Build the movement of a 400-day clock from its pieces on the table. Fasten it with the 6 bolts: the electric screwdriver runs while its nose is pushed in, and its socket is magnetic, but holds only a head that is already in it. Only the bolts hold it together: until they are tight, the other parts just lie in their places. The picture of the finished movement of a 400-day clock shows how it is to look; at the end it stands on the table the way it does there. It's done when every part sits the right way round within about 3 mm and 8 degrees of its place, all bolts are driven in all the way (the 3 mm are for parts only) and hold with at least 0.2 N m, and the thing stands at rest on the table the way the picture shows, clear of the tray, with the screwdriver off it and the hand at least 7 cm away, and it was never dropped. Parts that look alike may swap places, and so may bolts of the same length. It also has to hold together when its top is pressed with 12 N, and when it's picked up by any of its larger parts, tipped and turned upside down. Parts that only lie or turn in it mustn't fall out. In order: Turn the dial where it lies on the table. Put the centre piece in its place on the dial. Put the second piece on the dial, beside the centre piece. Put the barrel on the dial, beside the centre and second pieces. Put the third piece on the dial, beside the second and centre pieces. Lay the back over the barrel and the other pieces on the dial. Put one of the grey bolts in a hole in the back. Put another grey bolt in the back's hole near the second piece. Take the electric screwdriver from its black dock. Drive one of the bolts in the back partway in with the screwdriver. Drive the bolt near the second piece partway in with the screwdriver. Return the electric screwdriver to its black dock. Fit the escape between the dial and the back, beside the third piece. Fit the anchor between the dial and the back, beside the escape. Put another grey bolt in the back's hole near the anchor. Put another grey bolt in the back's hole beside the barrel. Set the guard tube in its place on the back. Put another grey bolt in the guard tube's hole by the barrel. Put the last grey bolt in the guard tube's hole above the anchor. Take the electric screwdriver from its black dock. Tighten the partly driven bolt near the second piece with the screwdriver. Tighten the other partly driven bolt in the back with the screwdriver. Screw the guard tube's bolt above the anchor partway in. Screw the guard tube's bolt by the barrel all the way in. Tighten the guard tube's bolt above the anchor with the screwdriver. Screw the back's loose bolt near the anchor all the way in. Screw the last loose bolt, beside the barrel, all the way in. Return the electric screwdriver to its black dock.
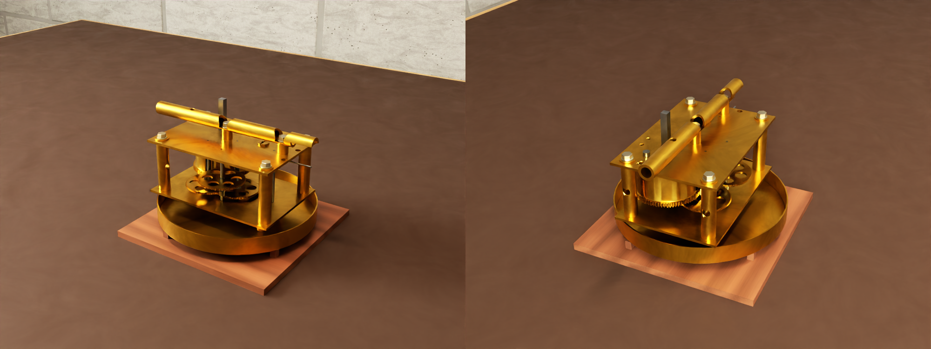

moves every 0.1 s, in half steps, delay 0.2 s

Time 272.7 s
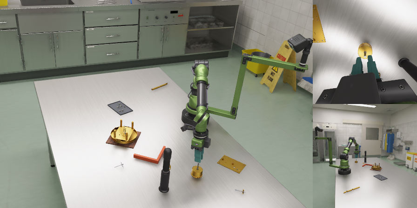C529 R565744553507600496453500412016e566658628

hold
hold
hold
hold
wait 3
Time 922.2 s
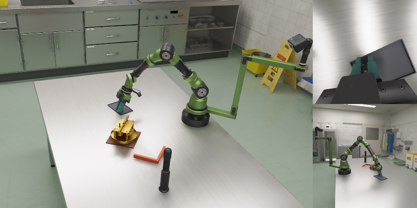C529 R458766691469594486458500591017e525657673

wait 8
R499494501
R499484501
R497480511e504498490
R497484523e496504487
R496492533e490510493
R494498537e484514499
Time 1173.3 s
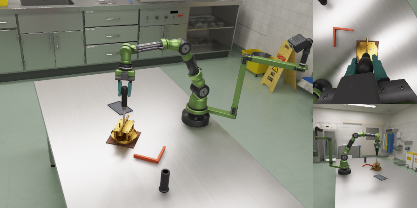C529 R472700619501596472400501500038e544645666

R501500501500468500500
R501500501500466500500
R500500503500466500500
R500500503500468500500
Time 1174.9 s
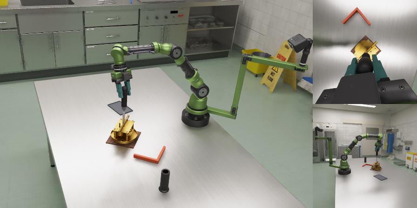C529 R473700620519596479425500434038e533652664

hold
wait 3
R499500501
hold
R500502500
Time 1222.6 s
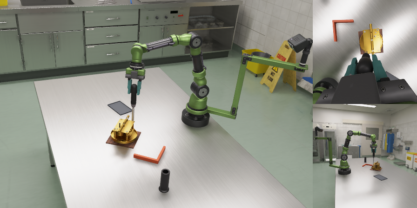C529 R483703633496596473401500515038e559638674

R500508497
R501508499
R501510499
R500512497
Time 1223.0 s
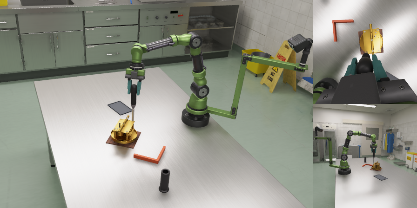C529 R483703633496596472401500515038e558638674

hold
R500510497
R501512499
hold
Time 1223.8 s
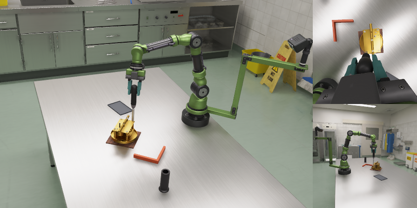C529 R484704633496596472401500515038e559638674

hold
hold
hold
hold
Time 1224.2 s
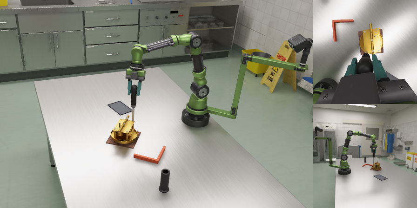C529 R484704633496596472401500515038e559638674

hold
hold
hold
hold
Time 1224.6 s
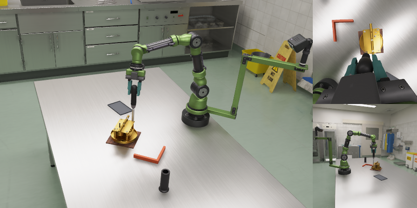C529 R484704633496596472401500515038e559638674

hold
hold
hold
hold
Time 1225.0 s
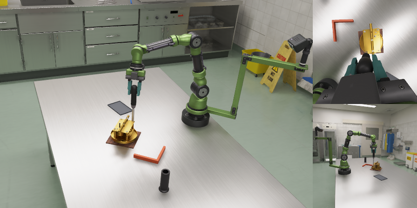C529 R484704633496596472401500515038e559638674

hold
hold
hold
hold
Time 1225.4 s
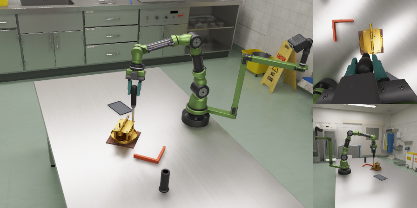C529 R484704633496596472401500515038e559638674

hold
hold
hold
hold
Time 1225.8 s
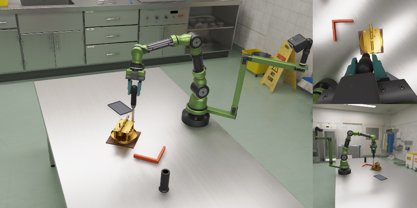C529 R484704633496596472401500515038e559638674

hold
R499506499499502499500
hold
hold
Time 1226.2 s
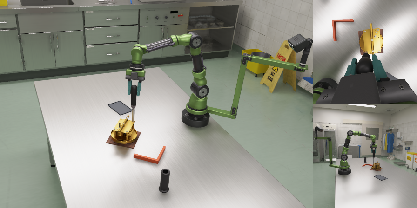C529 R484704633496596472401500515038e559638674

hold
hold
hold
hold
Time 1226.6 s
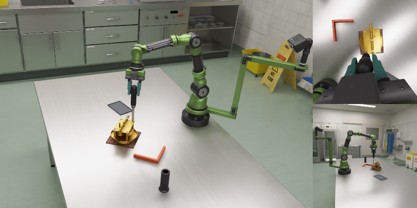C529 R483704633496596472401500515038e558638674

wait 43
R501504499
R501496499
R501484499
R501472499
R496460493
R482464484
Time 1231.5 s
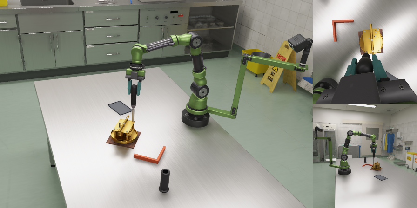C529 R483703633496596472401500515038e559638674

R470474473
R461486460
R453496456
R452498455
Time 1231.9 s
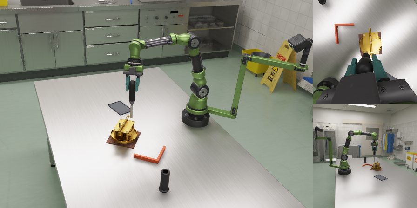C529 R480696629497596472401501515038e555640672

R453496453
R455496455
R458500457
R458502463
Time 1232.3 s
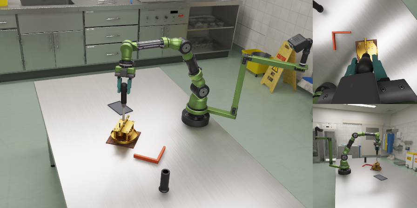C529 R470696619497596472401501515038e543645666

R468510473
R483522486
R494522494
R500512500
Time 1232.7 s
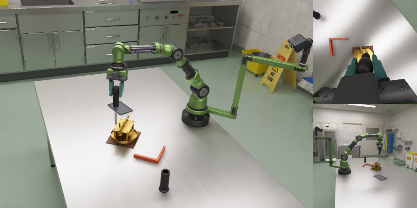C529 R462697611497596472401501515038e533653660

hold
hold
R500496500
hold
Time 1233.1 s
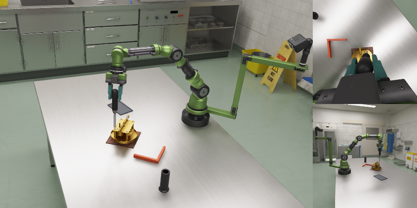C529 R461700611496596472401501515038e533653660

hold
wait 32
R500500500
R501502499
R500504497
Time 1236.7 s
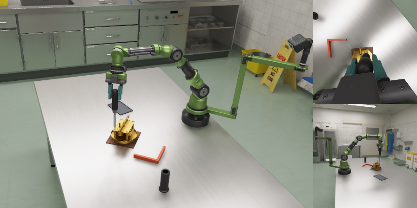C529 R461700611496596472401501515038e533653660

R499504499
R500504500
hold
hold
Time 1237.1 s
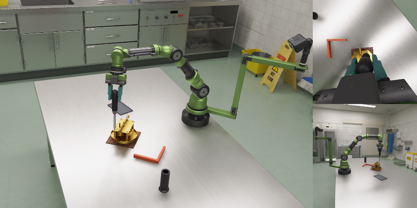C529 R461701610496596472401501515038e533653660

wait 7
R499498501
hold
R500498503
hold
hold
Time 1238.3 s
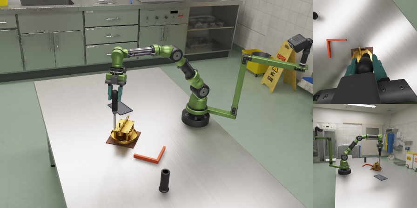C529 R461701611496596472401501515038e533653660

hold
hold
hold
hold
hold
R499498499
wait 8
R500500500
R500502500
R501502499500494500500
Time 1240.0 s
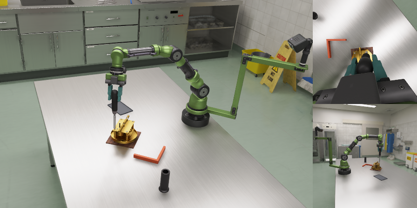C529 R461701611496596472401501515038e533653660

R503502500500482500500
R501502501500472500500
R499500501500468500500
R499500501500466500500
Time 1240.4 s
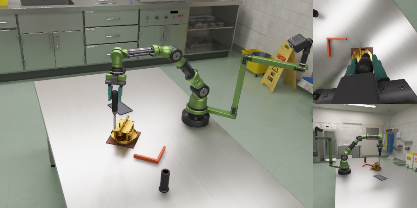C529 R461702610498596472400500509038e532654660

R503500500499466501500
R503498500499468501500
R500498500499468501500
R500498500499468501500
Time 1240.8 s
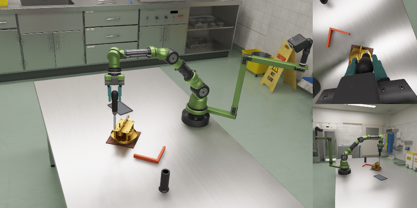C529 R461702611505596472401501484038e528657660

R500498500500468500500
R500498500500468500500
R500498500499466501500
R500498500499466501500
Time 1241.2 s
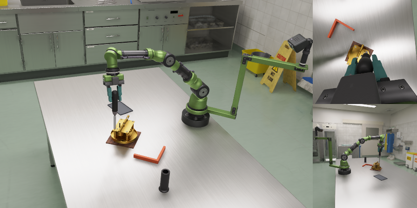C529 R461702611512596474408501460038e523662658

R501500499499468501500
R501500499499474501500
hold
R497498500500496500500
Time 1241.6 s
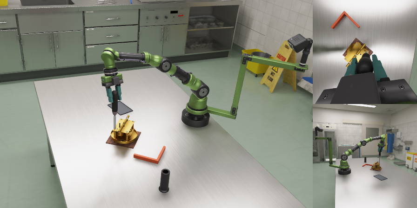C529 R462702611518596478421500439038e519669656

hold
hold
hold
hold
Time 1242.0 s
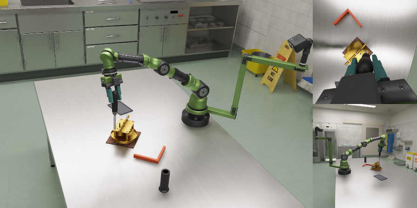C529 R462703611519596479425501434038e517672654

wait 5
R500500500
hold
R499502501499500501500
hold
hold
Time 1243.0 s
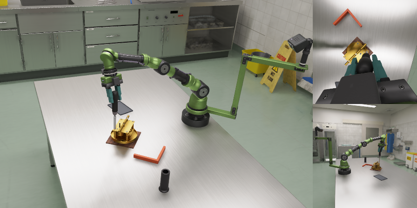C529 R462703611519596479425501434038e518671654

R499502499
hold
hold
hold
hold
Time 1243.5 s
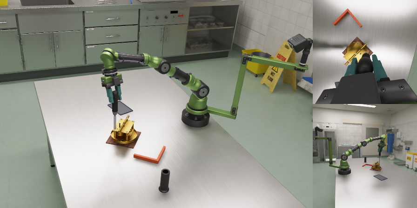C529 R462703611519596479425500434038e518670655

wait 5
R500500497
hold
R501500499
R503500500
R501500501
R500500503
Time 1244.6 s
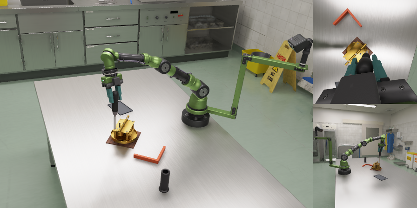C529 R462703611519596479425500434038e519669655

hold
R499500501
hold
R497500500
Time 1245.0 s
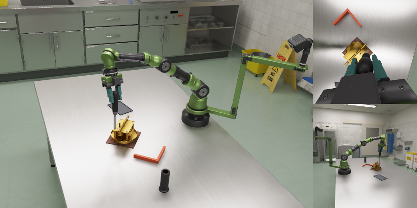C529 R462703611518596478425500434038e519668656

hold
R497500500
hold
R499500499
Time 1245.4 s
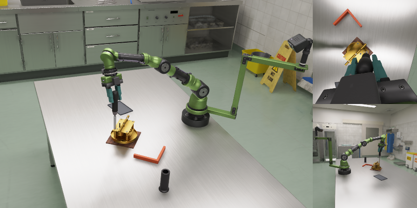C529 R462703611519596478425500434038e518670655

hold
hold
R500502500
hold
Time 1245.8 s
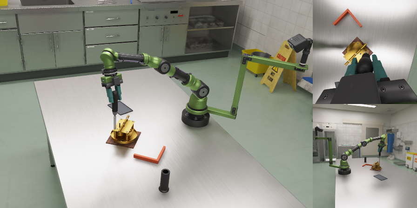C529 R462703611519596479425500434038e518670655

hold
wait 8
R499502499
R496502496
R497500494
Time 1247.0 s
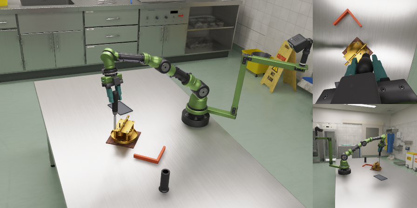C529 R462703611519596479425500434038e519669655

R499500496
R500500497
R503500500
hold
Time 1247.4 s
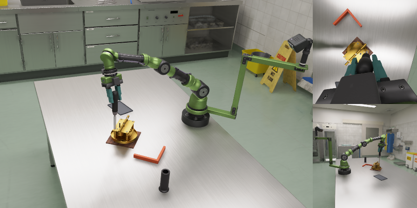C529 R462703611519596479425501434038e518671654

R503500503
R500500503
R499500504
R497500503
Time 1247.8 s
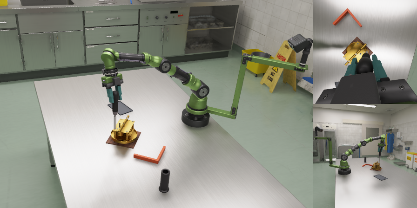C529 R462703611518596479425500434038e519668656

R496500501
hold
R496500499
hold
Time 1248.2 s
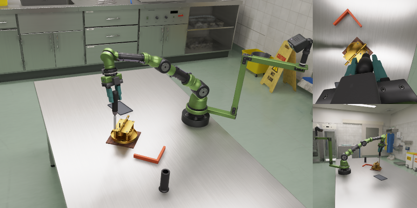C529 R462703611519596478425500434038e518670656

R497500497
hold
R501502499
R503502500
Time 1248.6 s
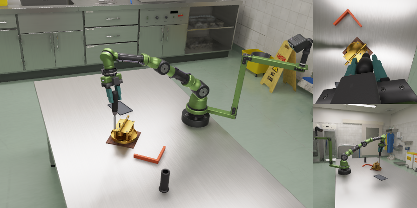C529 R462703611519596479425501434038e518671655

hold
hold
hold
hold
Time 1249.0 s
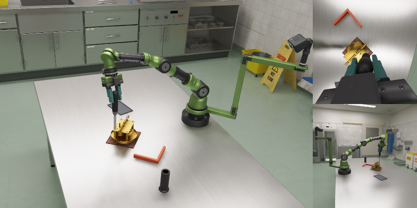C529 R462703611519596479425500434038e519669656

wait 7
R499504501
hold
R500506500
R499508499
R499508499
R499510499
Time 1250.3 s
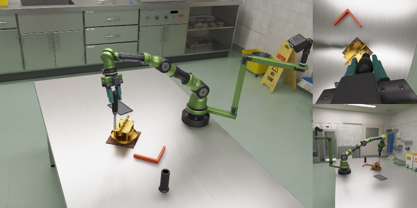C529 R462703611519596478425500434038e519669656

hold
hold
R500508500
R500510500
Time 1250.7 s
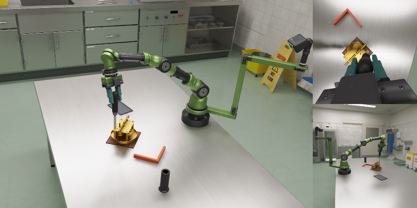C529 R462703611519596478425500434038e519668656

R497510500
R499512499
R499512499
hold
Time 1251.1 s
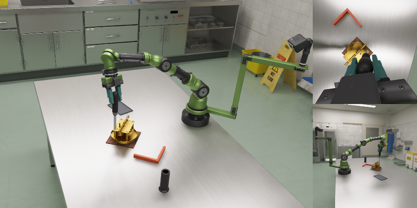C529 R462704611519596478425500434038e519668656

hold
hold
hold
hold
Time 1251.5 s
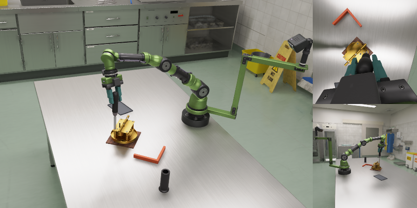C529 R462704611519596478425500434038e519668656

hold
hold
hold
hold
